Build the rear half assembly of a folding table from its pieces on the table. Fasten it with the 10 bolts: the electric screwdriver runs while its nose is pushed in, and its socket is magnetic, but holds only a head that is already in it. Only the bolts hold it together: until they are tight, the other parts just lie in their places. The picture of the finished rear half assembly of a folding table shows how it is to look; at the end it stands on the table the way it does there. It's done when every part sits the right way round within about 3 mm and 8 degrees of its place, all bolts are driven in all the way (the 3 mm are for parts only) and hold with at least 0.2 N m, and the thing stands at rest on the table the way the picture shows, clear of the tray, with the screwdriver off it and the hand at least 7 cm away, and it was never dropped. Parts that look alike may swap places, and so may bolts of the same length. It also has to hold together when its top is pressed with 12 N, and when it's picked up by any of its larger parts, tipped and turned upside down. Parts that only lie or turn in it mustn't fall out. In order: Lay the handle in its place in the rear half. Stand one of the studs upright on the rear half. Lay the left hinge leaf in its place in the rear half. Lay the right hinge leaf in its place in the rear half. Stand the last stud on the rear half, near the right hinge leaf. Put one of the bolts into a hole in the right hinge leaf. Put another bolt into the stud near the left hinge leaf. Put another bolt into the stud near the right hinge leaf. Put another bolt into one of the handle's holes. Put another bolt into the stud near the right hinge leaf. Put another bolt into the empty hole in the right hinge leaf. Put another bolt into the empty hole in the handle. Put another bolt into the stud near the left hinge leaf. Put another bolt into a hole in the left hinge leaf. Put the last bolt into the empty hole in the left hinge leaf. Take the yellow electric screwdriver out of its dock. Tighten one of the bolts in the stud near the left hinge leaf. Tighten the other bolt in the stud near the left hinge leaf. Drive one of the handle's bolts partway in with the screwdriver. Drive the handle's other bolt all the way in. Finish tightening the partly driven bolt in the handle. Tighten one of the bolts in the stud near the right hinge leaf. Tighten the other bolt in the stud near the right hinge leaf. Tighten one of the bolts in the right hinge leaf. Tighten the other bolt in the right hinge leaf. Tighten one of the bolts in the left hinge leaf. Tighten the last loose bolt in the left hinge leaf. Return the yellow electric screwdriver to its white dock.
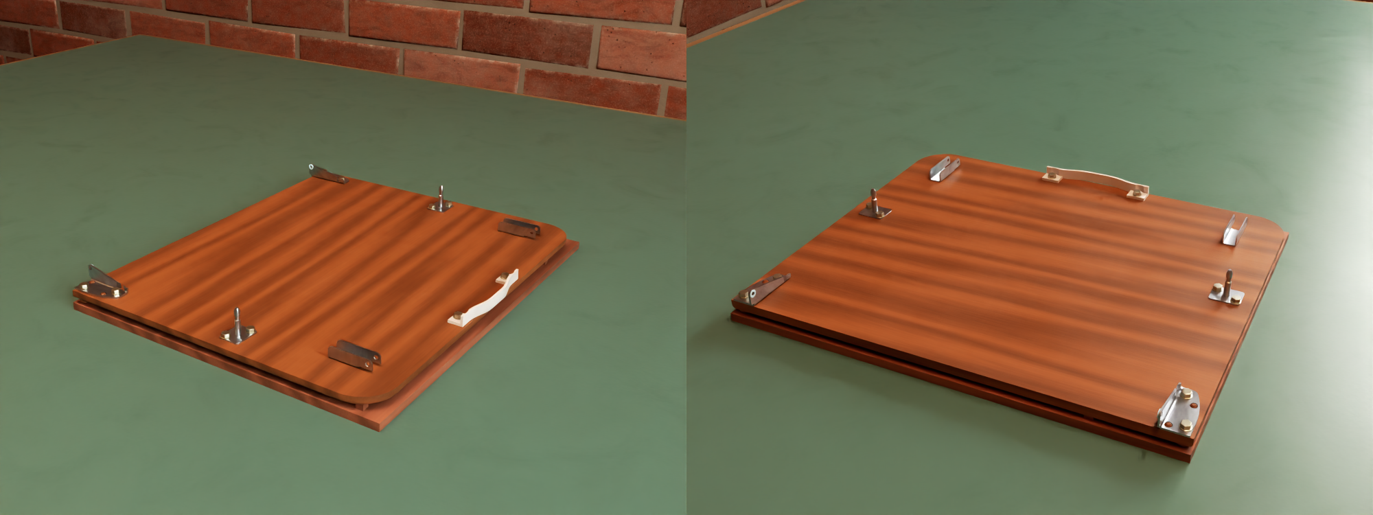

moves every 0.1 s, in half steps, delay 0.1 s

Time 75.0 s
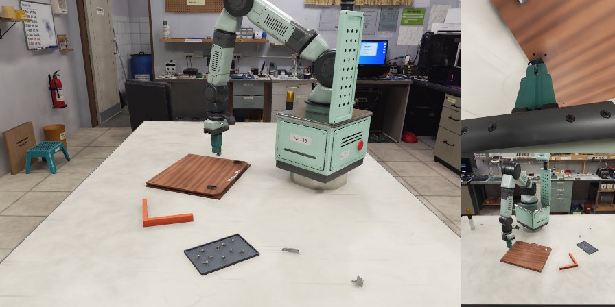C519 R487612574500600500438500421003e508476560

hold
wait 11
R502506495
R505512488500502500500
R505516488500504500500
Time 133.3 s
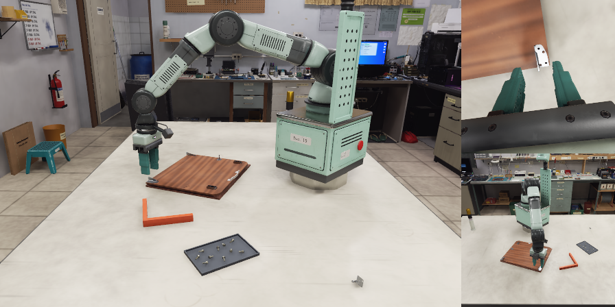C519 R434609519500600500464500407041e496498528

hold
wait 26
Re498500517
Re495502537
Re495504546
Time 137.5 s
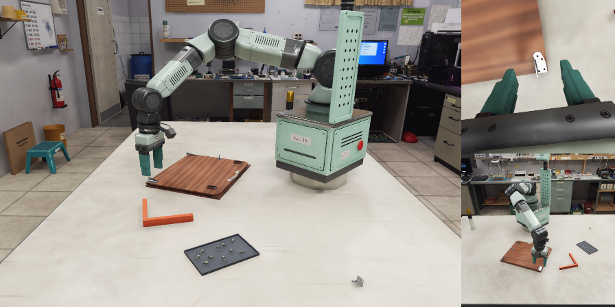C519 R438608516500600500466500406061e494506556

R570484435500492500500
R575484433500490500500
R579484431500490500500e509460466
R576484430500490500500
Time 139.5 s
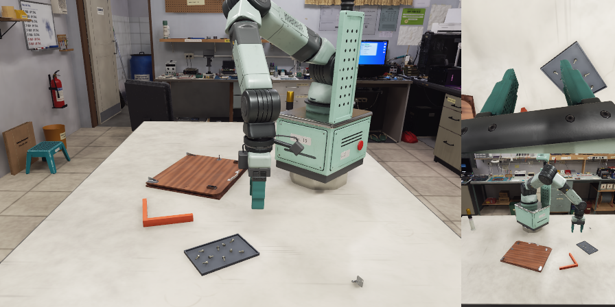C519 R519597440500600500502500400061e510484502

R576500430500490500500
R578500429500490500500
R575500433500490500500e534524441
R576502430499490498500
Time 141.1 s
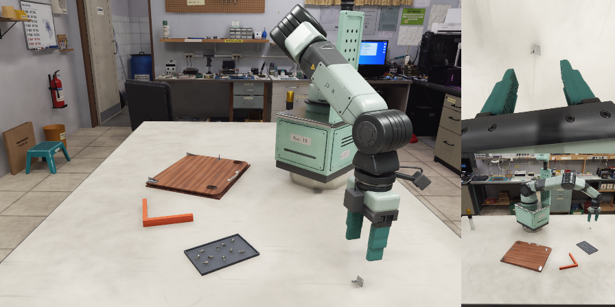C519 R565599397500600501523501403061e539501463

hold
hold
R500500500
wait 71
R500502500499502498484
R501506502500508496500
R502512504502516490500
R502516504501524486500
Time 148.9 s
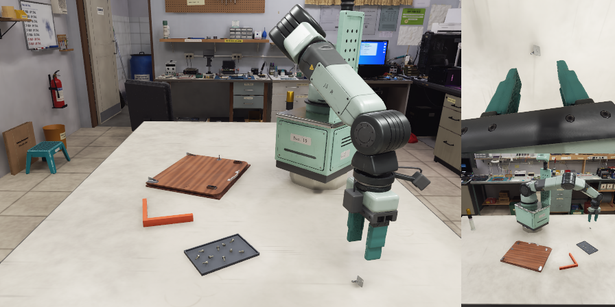C519 R565600397501600500521500402045e538502463

R500520504502530483500
R501522506501532481500e470526512
R501524506501532481500
R501524506499532480500
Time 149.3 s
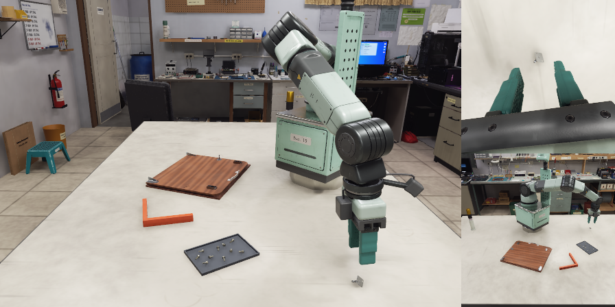C519 R565604398513599500500500400045e533506465

R500522504497532481500
R500522504497532481500
R502522504494532480500
R499520503495530482500
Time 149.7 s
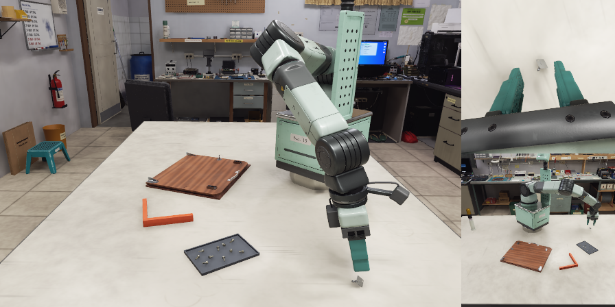C519 R566609399526596494476500403045e527510469

R498518501494526485500
R500516500493522488500
R498512501495518491500
R498506501496512493500
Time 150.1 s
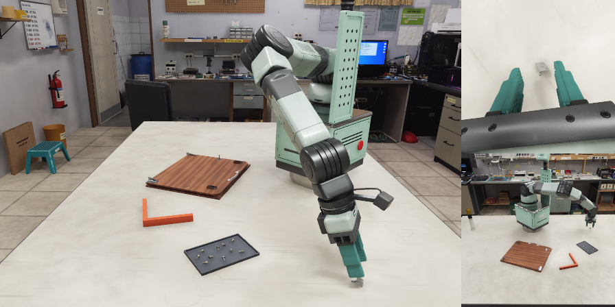C519 R566613399534593484459500409045e522512472

R498504501498506496500e489510508
hold
hold
hold
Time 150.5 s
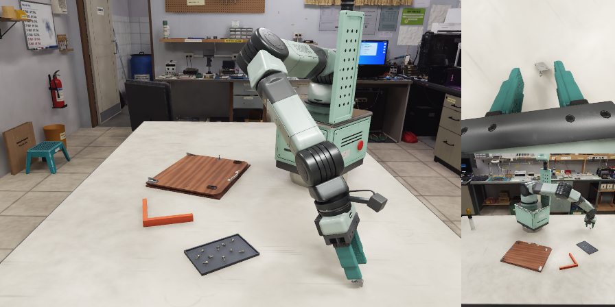C519 R565614400537591480452500412045e519514474

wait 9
R500504500
R500518500
R503528501
R503528501
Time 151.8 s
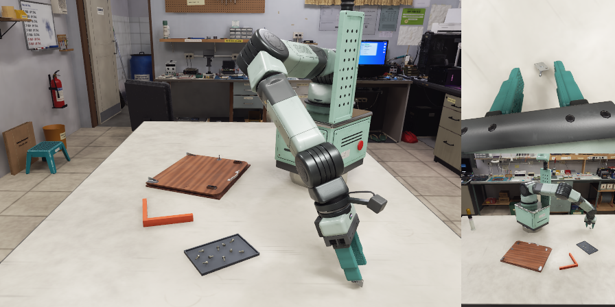C519 R565616400537591480452500412045e520515474

R500520500
R498512501
hold
R500500500499502498500
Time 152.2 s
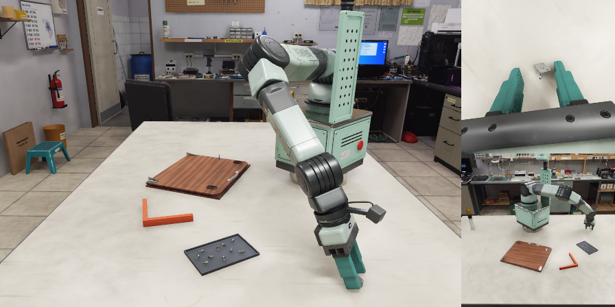C519 R566620400537591480452500412045e520518473

R500498500499502498483
R500500500500500500500
hold
hold
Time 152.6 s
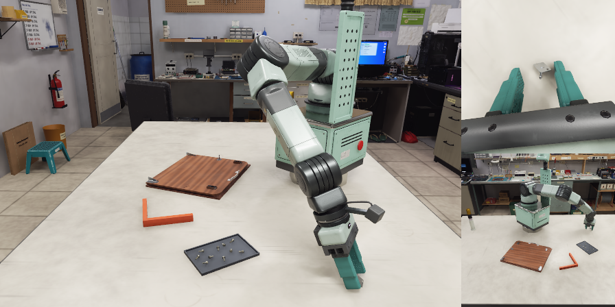C519 R566620400537590479451500413045e520518473

hold
hold
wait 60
R500500500500500500497
R500500500500500500509
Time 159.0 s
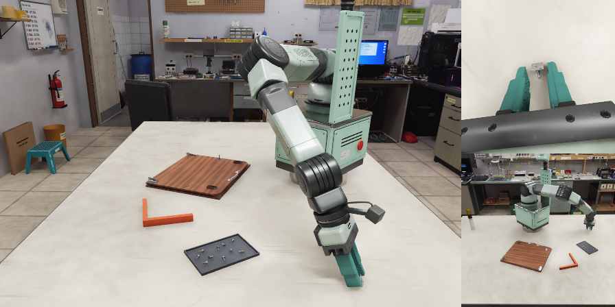C519 R566620400537591479452500412028e520518473

R500500500500500500497
hold
hold
R500500500500500500497
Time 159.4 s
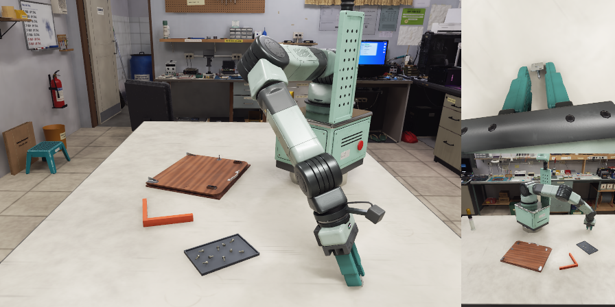C519 R566620400537591479452500412024e520518473

hold
R500500500500500500497
hold
R500500500500500500497
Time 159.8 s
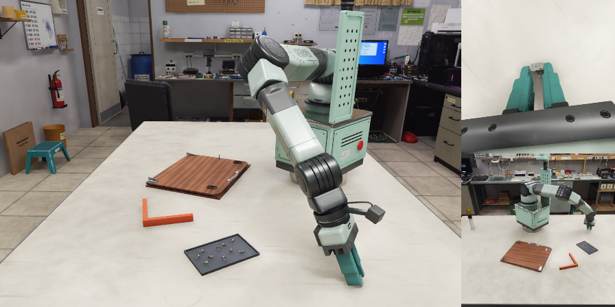C519 R566620400537591479452500412018e520518473

hold
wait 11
R498490501
R496472502501500502500
R486464512504504507500
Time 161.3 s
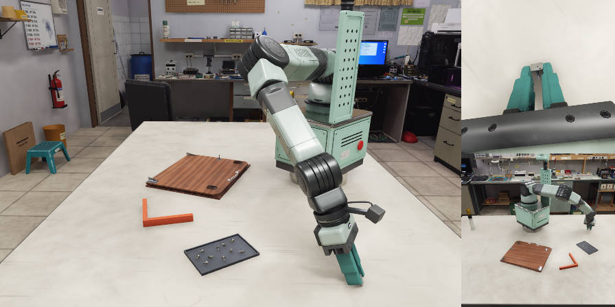C519 R566620400537591479452500412016e520517473

R468472533511508517500
R451486549516512526500
R444498557518512529500e529434496
R441502559520512530500
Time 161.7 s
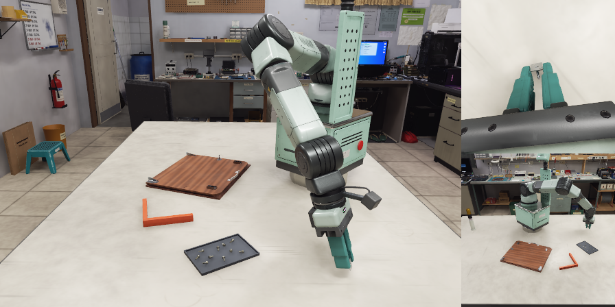C519 R561614405528594483448500415016e523504473

R441500559520514528500
R441498559521514527500
R441500559522512529500e528472492
R442500561524512528500
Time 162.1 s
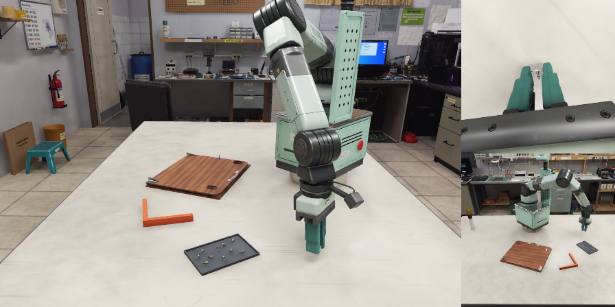C519 R546614419504600497439500421016e530493472

R442498561523514526500
R443498560523514526500
R443500562526512527500
R444500561527512524500
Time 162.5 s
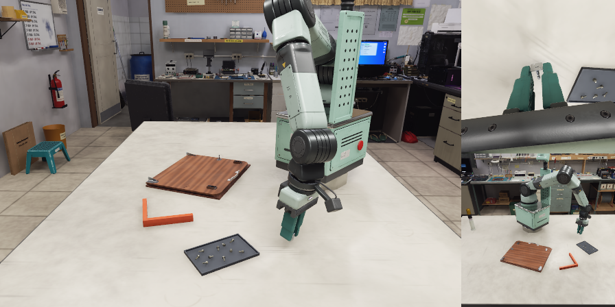C519 R534613432484598515431500428016e535489470

R444498561527514524500
R444498561527514524500
R444496561526512523500e502520490
R446494561527512522500
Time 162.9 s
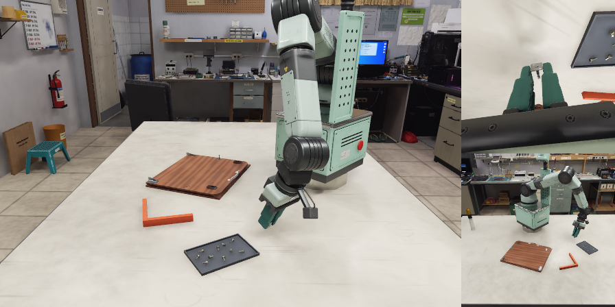C519 R522613446470588536424500435016e538491467

R446496561527514522500
R449496557526512520500
R451496553526512518500
R461496546522510516500
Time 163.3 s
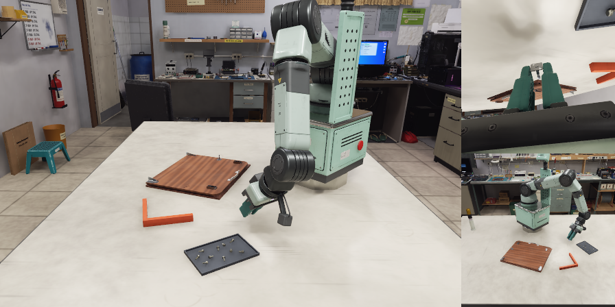C519 R510612459462574555418500443016e538497465

R470498537518508513500
R477502526514506509500
R486512516507504505500
R493518508504500503500
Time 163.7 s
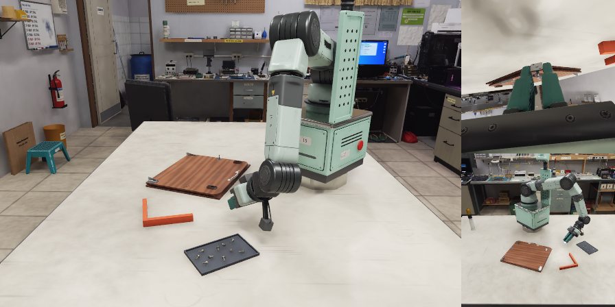C519 R503612467459562567414500448016e537503464

R496522502
R500522500
R500520500e493520499
R499514498
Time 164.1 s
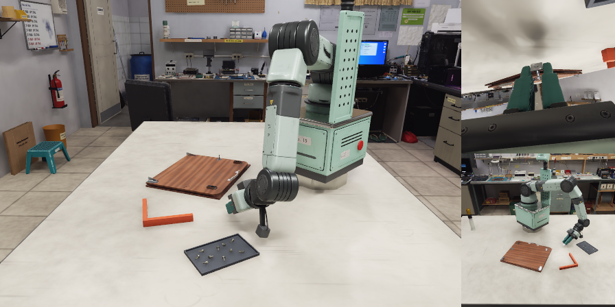C519 R502616468459560568414500448016e537507462

hold
R502502499500500500500
hold
hold
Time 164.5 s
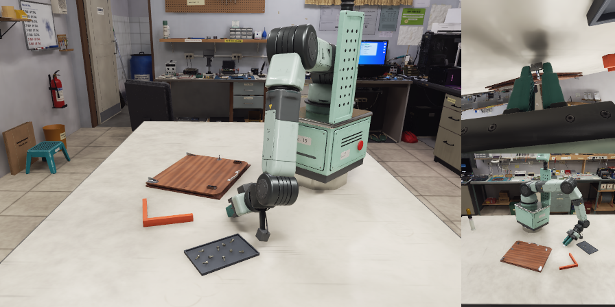C519 R502618468459560568414500448016e536509462

R500500500500500500512
hold
hold
hold
hold
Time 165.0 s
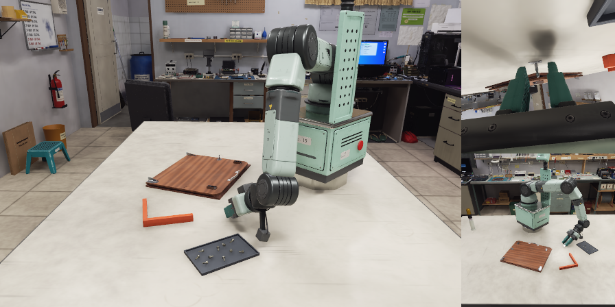C519 R502618468459560568414500448028e536509462

hold
hold
hold
hold
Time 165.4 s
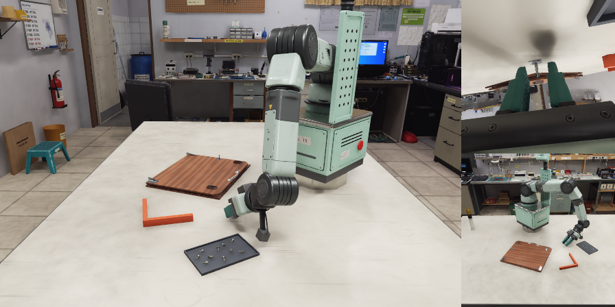C519 R502618468459560568414500448028e536509462

hold
R500494500499500498512
R500480500496500497500
R498476501490498494500
R496488502480496488500
R496498502473494483500
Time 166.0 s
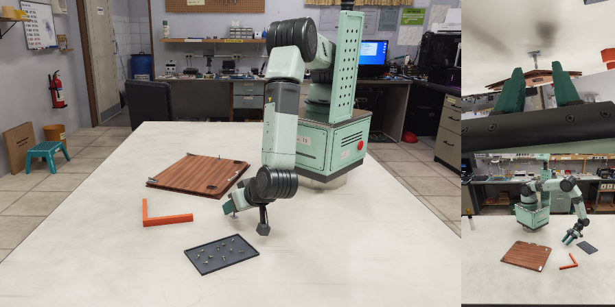C519 R502615468460564566415500448040e535504464

R498502501469494480500
R498502501471494479500
R497500499471494479500
R499498498470494478500
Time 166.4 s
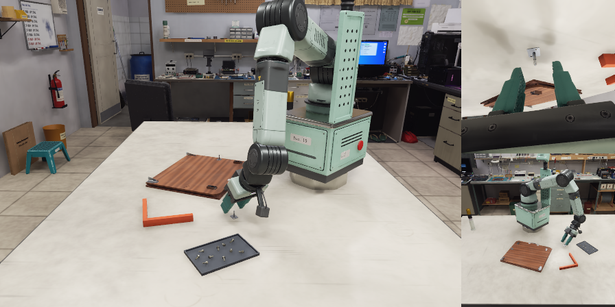C519 R501615468467581549417500444040e529493473

R500500500470494478500
R498500501470492478500
R498498501471492479500
R500498500473494478500e452484571
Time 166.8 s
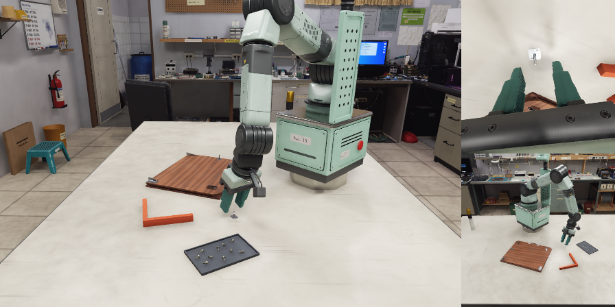C519 R501615468479594528420500440040e522485484

R500498500475496479500
R498496501476496481500
R500496500480496484500
R500498500486496487500
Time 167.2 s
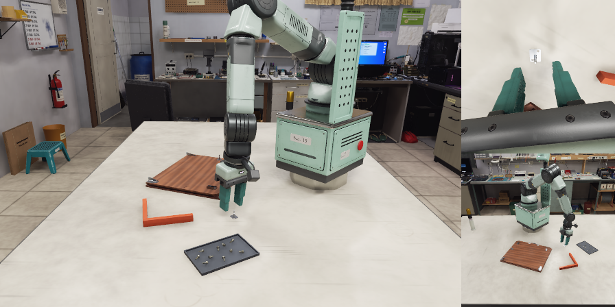C519 R501614468493599508423500436040e513483499

R500500500491496491500
R500500500495498496500
hold
hold
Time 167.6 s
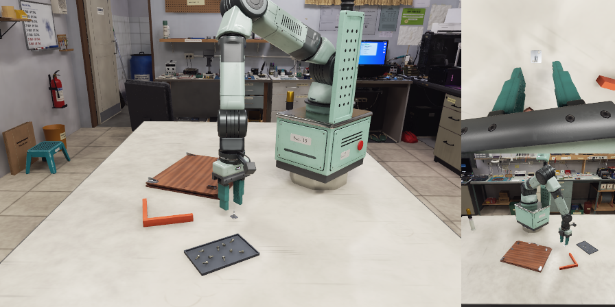C519 R501614468500600500425500434040e508483506

hold
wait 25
R500500500500498500474
R500504500500492500500
R499508498500486500500
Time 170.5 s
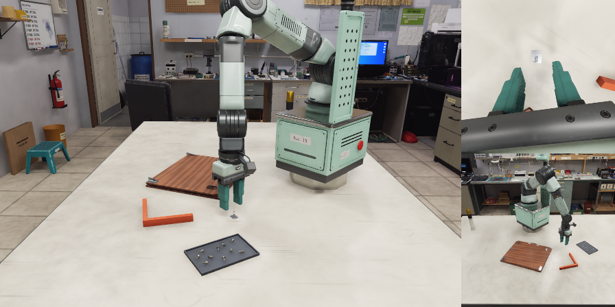C519 R501614468500600500425500433035e508484507

R501510497500482500500
R501512497500482500500
R502514499500486500500
R502516499500490500500
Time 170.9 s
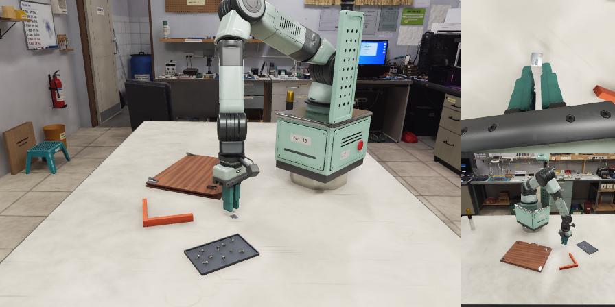C519 R501616468500600501433500425014e507486506

R500518500
R497516499
hold
hold
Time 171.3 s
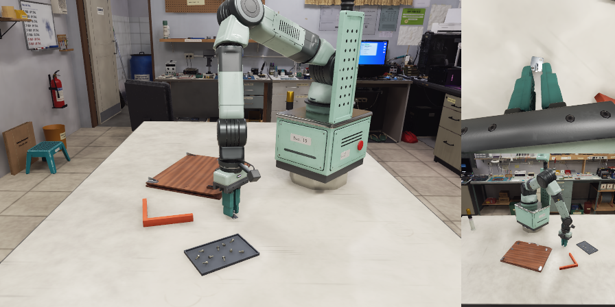C519 R501620468500600501437500423014e506488505

hold
hold
R502500499498500501486
hold
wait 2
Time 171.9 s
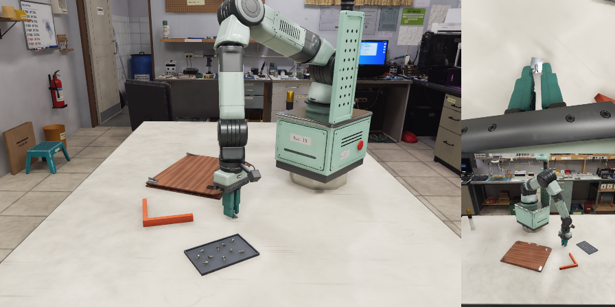C519 R501620468499600500437500423012e507488504

hold
hold
hold
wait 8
R498496501
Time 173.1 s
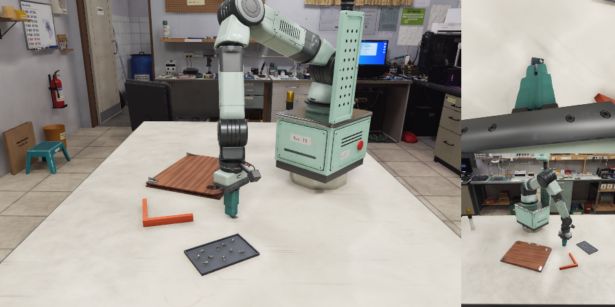C519 R501620468499600500437500423003e507488504

R498478501
R497458504
R488446516502508499500
R474448532501518497500e497466558
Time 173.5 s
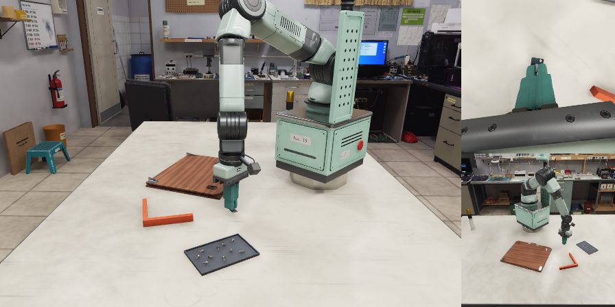C519 R501614468499600500436500423003e507485507

R457468548499526498500
R446488561500534500500
R444498564500536500500e485500553
R440500566500538500500
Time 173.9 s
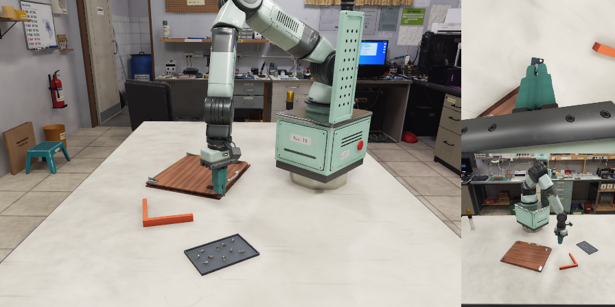C519 R493608478500600500423500436003e506480518

R442502565500538500500
R442504565501536502500
R440508566501536502500
R442510565500536500500e483518550
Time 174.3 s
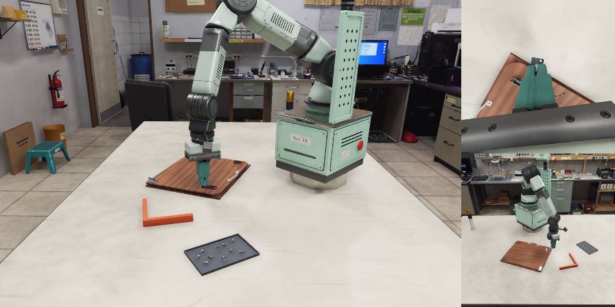C519 R479608494500600500407500463003e503480529

R446510561500534500500
R451510556500532500500
R459510547500526500500
R468510538500520500500
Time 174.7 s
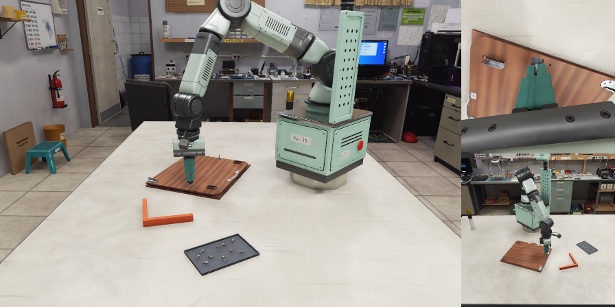C519 R468611507500600500401500487003e501484538

R477506526501514502500
R486504516501510502500
hold
hold
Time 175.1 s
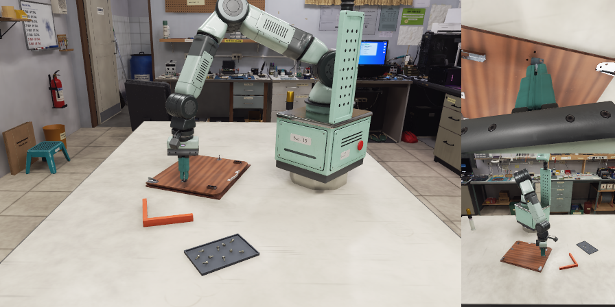C519 R464612511500600500400500496003e500486542

R500500500
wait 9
R503502496500502500500
R508504494500506500500
R511508492500510500500
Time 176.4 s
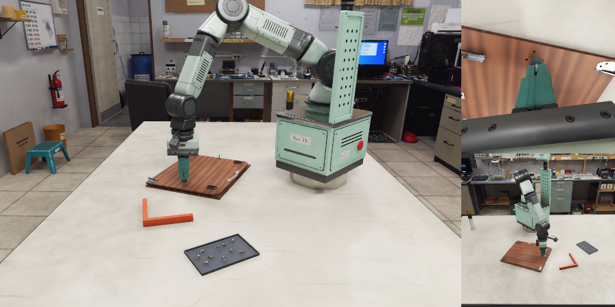C519 R464612511500600500400500497003e500486541

R509510491499508498500
R507512492499506498500
R503512496
R502508499
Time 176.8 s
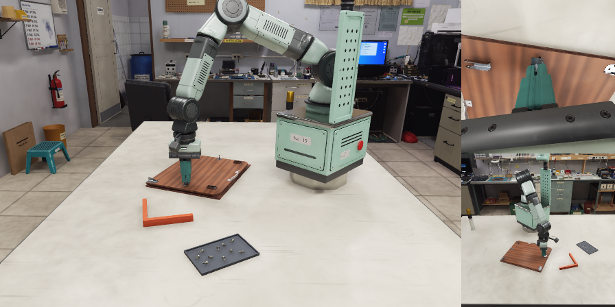C519 R465614510500600500400500503003e499487539

hold
R500500500
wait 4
R500502500
R500504500
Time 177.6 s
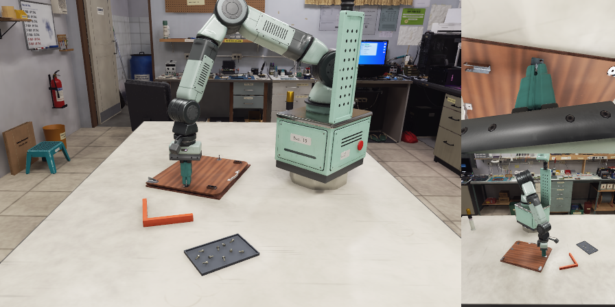C519 R466615509500600500400500503003e499488539

R500504500
hold
R500502500
hold
R498502501
hold
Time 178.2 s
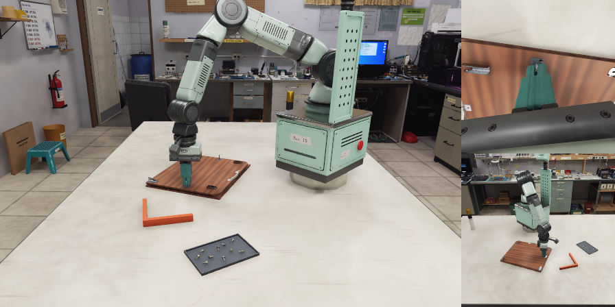C519 R466616509500600500400500503003e499488538

R500502500
R502502499
R504502498
hold
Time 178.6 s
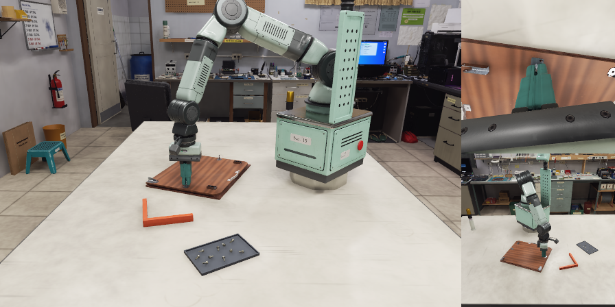C519 R465616509500600500400500503003e499488538

R503502501
R502502504
R499502503
hold
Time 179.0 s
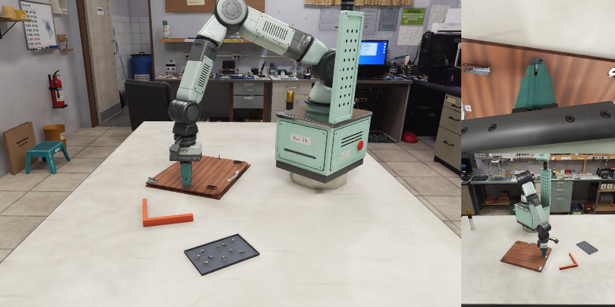C519 R466616509500600500400500503003e499488538

R497500499
hold
R499500498
R499502498
